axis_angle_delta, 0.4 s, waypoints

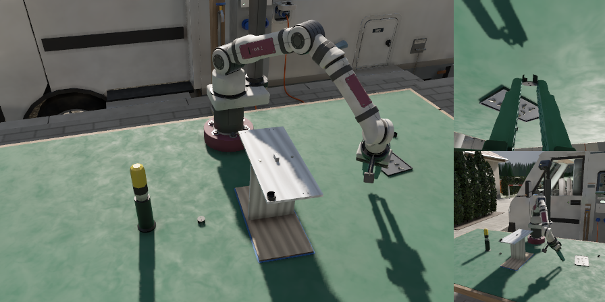R 355 322 48, -35 36 -86, -69 -72 -2, 19. Camera 1079 -308 745, -78 22 -58, 27 96 0

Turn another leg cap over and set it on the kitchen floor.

position: 3.4 -3.2 0.8; rotation: -0.67 -0.74 0.01 31.1; gripper: 0.0
